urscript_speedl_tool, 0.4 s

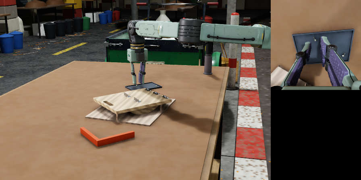R 3 447 1704, 0 100 0, 93 0 37, 21. Base. Camera 483, -1 28 96, 100 2 0

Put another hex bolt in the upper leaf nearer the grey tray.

speedl(in_tool([0.002, 0.000, 0.005, 0.00, 0.00, -0.01]), a=5)
rq_move(231)
set_base([0.000, 0.000, 0.000])
